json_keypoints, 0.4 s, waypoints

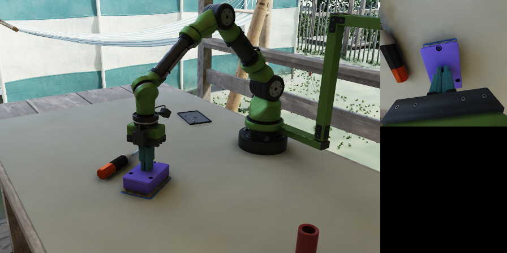R 470 27 60, 1 0 -100, -55 83 -1, 5. Camera 923 906 548, -53 -77 -35, -83 56 1
{"arm": {"points": [469.3, 27.0, 180.4, 477.2, 16.7, 60.5, 463.7, 37.2, 60.4]}}

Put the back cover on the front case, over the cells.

{"arm": {"points": [467.0, 26.9, 178.3, 473.9, 18.8, 58.4, 462.7, 35.7, 58.3]}}
